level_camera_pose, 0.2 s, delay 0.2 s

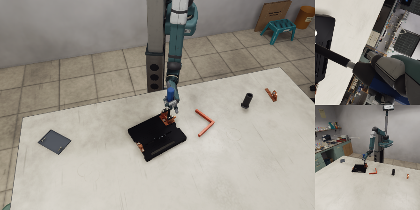R 27 854 700, -69 39 -61, 66 1 -75, 0, tips 65 96 79, 21 36 84, 5 27 65. Base. Camera 1047, 0 76 65, 100 0 0
R507713425431539439566501425000t500500500i500500500m500500500 B500500500

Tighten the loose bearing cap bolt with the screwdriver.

R507715425431540439567501425000t499499501i500500490m501506493
